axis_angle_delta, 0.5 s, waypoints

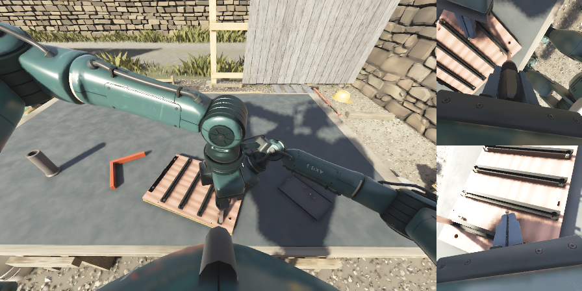R 430 -17 33, -10 71 -70, 99 14 0, 2. L 310 -10 167, 1 0 -100, -98 -20 -1, 30. Base. Head 0 43. Camera 111 0 511, 73 0 -68, 0 -100 0

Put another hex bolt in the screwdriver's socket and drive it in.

right position: 0.0 0.0 -0.5; rotation: -0.94 0.35 0.01 0.6; gripper: 0.0
left position: 0.0 0.0 -0.4; rotation: -0.42 0.90 -0.13 0.7; gripper: 0.0
base: 0.0 0.0 0.0
head: -0.1 0.0
